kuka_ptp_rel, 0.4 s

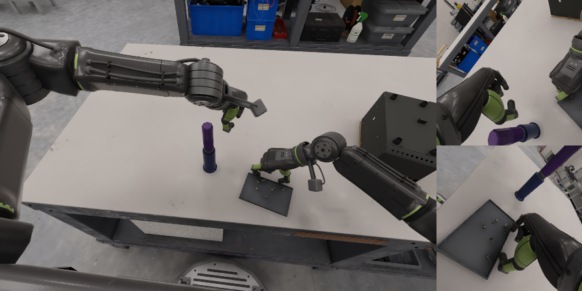R joints 38 43 -56 99 78 -59 -41, 428 -123 6, 1 0 -100, 19 98 1, 37, tips 19 11 113, 15 82 113, 6 44 74, -10 40 66, -21 39 59. L joints 98 27 -103 109 57 -60 70, 493 5 183, 3 -2 -100, -91 41 -3, 14, tips 17 -27 106, 17 -68 108, 6 -44 74, -10 -40 66, -22 -39 59. Torso joints 398. Base. Head 6 53. Camera 98 7 599, 60 7 -80, 11 -99 0

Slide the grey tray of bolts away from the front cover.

R: PTP_REL {A1 -3.14, A2 -1.67, A3 4.68, A4 0.08, A5 -1.87, A6 -3.10, A7 -1.11}
R: GRIP(36.4)
R: SET_thumb({thumb_x -5.0, thumb_y -0.1, thumb_z -0.8})
R: SET_index({index_x -0.2, index_y 1.3, index_z -0.4})
L: PTP_REL {A1 -0.02, A2 0.04, A3 -0.02, A4 0.14, A5 -0.13, A6 -0.04, A7 0.13}
L: GRIP(14.2)
